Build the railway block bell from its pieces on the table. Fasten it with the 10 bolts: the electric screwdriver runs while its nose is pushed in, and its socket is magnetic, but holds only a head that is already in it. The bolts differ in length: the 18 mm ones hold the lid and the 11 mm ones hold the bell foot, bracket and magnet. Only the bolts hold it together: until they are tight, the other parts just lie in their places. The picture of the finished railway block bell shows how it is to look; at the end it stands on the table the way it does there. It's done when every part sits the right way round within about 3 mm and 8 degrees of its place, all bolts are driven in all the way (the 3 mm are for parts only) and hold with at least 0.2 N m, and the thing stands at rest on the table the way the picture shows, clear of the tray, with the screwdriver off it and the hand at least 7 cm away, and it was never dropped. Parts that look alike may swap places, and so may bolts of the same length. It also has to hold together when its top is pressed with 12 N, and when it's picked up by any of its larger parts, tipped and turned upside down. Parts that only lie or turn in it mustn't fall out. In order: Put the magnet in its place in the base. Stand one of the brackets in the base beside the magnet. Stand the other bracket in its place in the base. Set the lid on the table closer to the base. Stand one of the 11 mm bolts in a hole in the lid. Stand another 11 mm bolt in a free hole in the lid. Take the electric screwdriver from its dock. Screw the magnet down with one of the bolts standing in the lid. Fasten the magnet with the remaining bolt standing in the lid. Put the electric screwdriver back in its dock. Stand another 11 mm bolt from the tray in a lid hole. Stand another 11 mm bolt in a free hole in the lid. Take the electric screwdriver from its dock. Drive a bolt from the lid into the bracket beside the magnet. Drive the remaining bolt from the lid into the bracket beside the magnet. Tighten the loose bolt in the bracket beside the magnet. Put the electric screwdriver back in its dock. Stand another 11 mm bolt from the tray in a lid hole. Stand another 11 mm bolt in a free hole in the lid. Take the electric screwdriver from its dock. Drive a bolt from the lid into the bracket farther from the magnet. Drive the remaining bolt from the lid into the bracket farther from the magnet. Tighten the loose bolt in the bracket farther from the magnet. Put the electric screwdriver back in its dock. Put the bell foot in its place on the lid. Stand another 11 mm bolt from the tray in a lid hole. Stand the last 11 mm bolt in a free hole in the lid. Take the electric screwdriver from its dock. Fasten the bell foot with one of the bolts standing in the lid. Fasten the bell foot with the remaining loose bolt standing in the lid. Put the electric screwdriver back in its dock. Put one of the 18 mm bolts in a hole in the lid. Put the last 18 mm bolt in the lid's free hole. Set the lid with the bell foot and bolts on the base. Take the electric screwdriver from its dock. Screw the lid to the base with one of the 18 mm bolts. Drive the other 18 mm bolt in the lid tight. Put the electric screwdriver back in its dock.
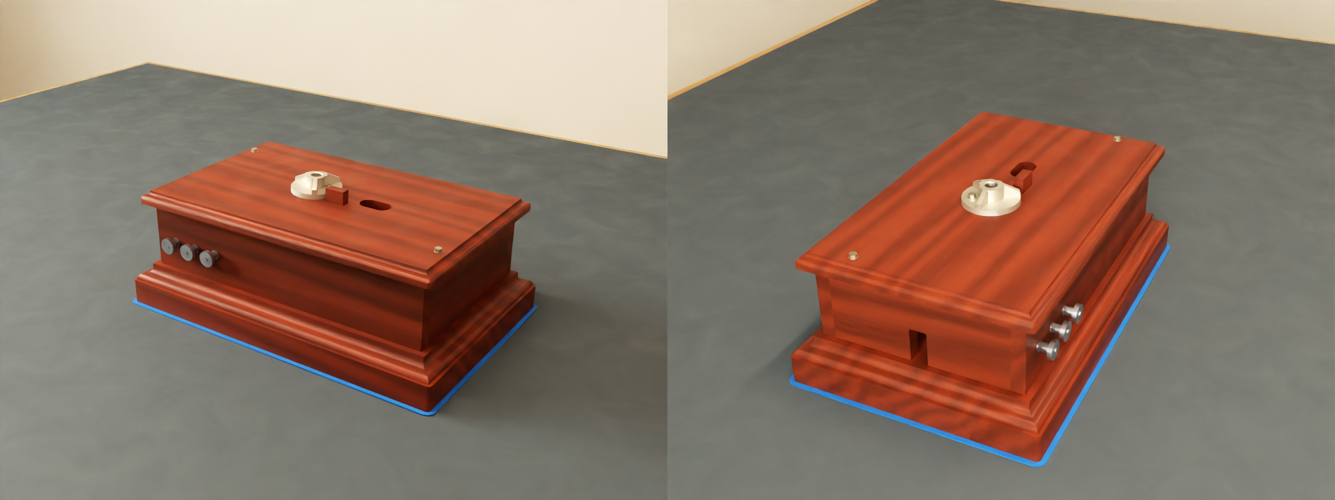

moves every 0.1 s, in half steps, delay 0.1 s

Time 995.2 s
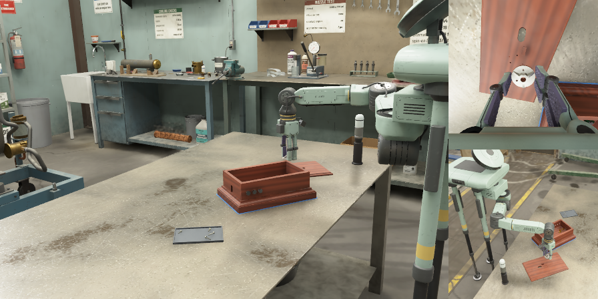C516 R567632684500600499538499407044e648568645

R501544515502522501500
R500528504e497504501
R500516500
R498506499500500500500
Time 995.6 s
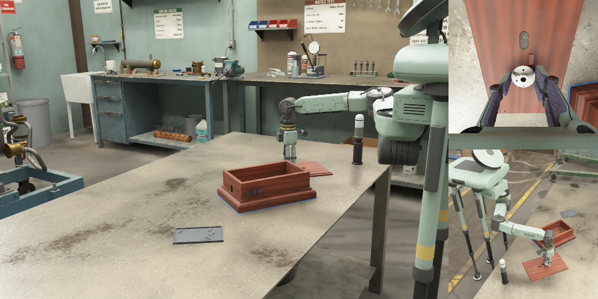C516 R568643688500600500519500402044e647571646

hold
hold
hold
R500500500
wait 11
R503500499
R504500500501500503500
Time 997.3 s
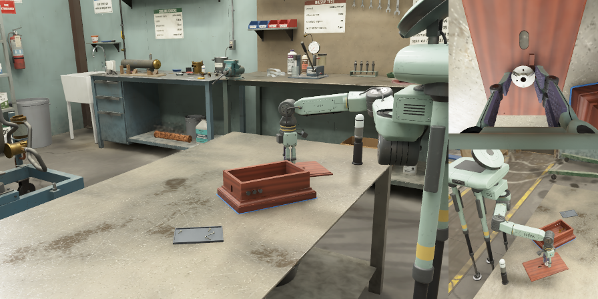C516 R567643688500600500519500402044e647572646

R504502500
R503502499
R500504500
R500504500
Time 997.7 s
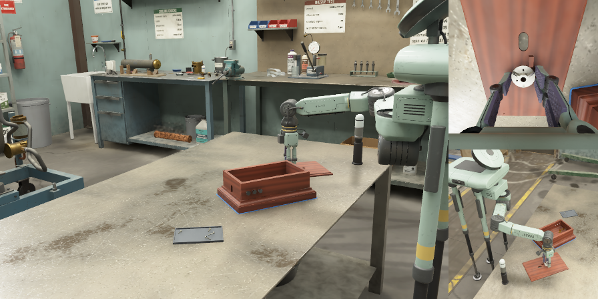C516 R568644688499600501519501402044e648572646

R500504500
R500502500500500500515
R500500500500500500509
hold
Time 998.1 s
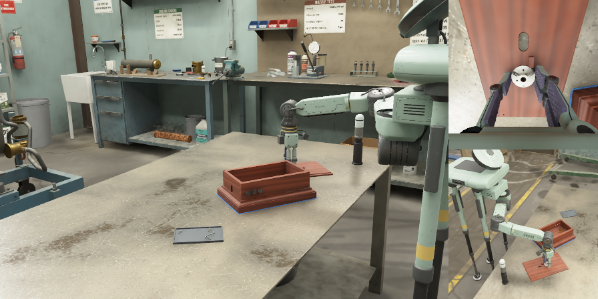C516 R568644688499600500519501402044e648572646

hold
hold
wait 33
R500498500
R500492500
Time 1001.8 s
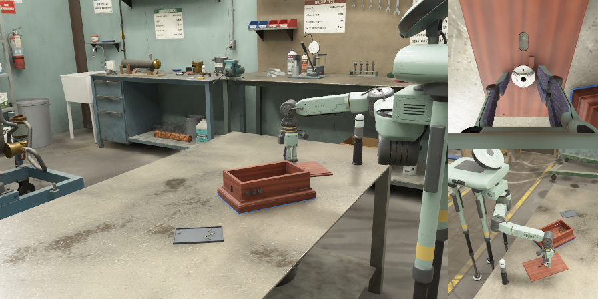C516 R568644688499600500519501402053e648572646

R500478500
R502462501
R500442500
R498426499500500500503
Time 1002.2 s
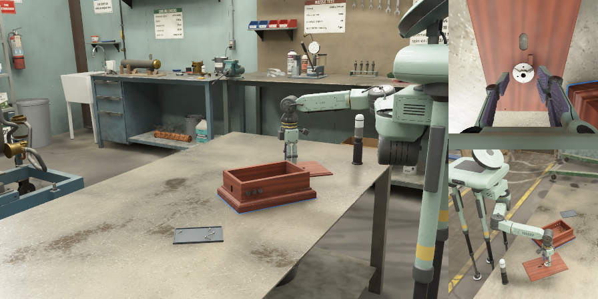C516 R568638688499600501519501402053e648570645

R495424492500498500503
R488432480500494500493
R474448462498490499500
R458464443498486499493
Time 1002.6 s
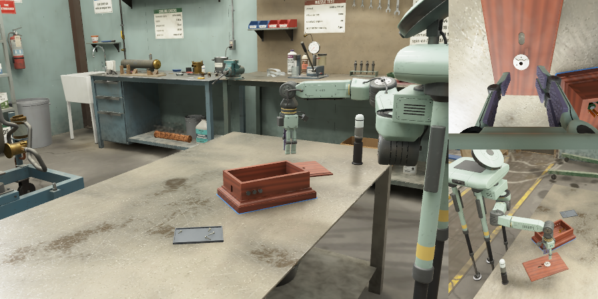C516 R567623685498600501522501402046e648562643

R441480430501482498500
R431490428501482498497
R422496425500482500500
R423498427500484500497
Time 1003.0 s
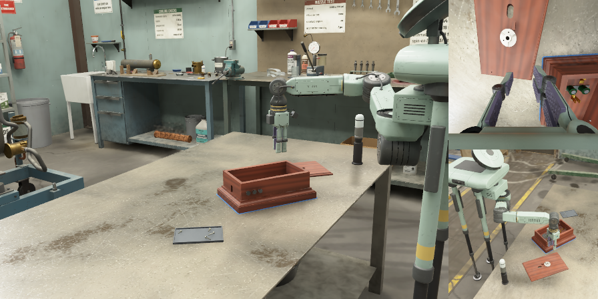C516 R553619671499600501534501406039e641558643

R422498425500486500500
R425496422498486499500
R428498421497486501497e440502500
R428498419499488502494
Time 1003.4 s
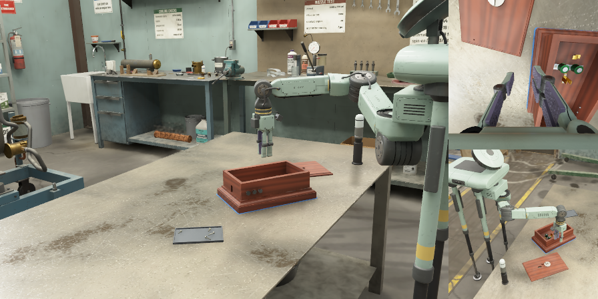C516 R535618652500600500546500411032e625557643

R431500418500490500500
R434500416500488500500
R436500417500488500497
R440500417499488502494
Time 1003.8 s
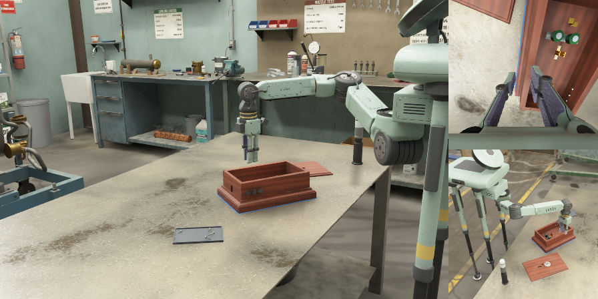C516 R522618636500600500552500415028e614556641

R446500413499488502500
R452500407500488500500e441504481
R456500404500488500497
R458502402500488500494
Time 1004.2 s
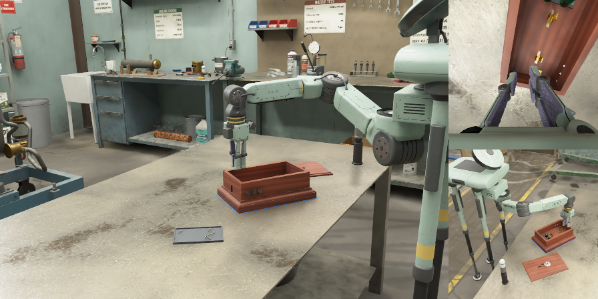C516 R511618616500600500560500420022e600556637

R459502401500488500500
R460502399499488502500
R462500398497488501500
R465500396498486499496
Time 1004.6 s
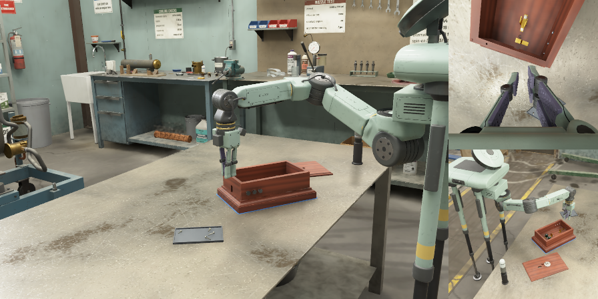C516 R501618591500600500567500426017e584555628

R468502400500486500500
R471502399499486502500
R471502397499484502500
R471504399500482500500
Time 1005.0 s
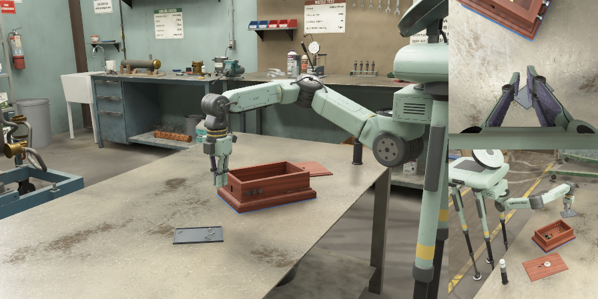C516 R495619572500600500574500433013e574556620

R471514409500482500500
R469526424499484502503
R475542448499488502503
R484560468498492499497e472540483
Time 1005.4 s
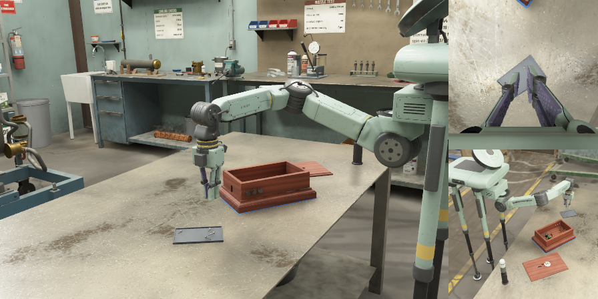C516 R489623554500600501582500443017e562558608

R492570486498496499500
R497574497499498502500
R501566498
R500552500
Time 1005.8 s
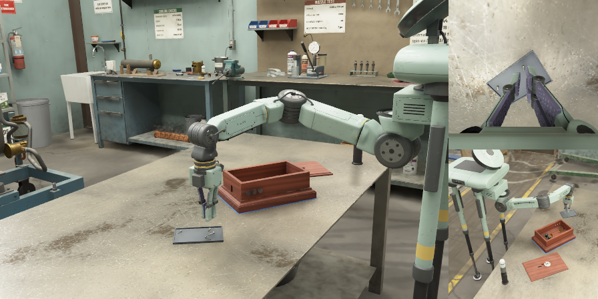C516 R487638551500600500584500445011e558566606

R500534500
R500518500
R500508500
hold
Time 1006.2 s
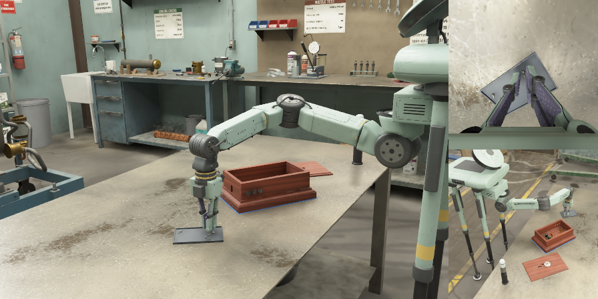C516 R487644551500600500584500445011e557570607

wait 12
R500502500
R500506500
R500510500501502498500
R500510500
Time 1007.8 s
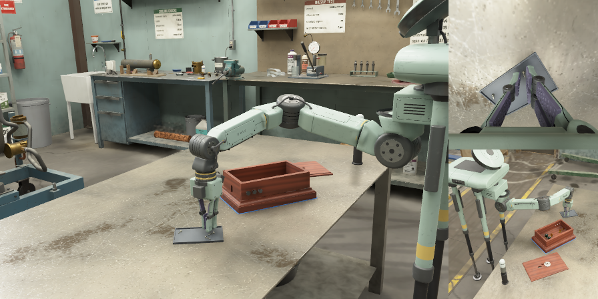C516 R487645551500600500584500445011e557570607

R500508500
hold
hold
hold
R500500500500500500494
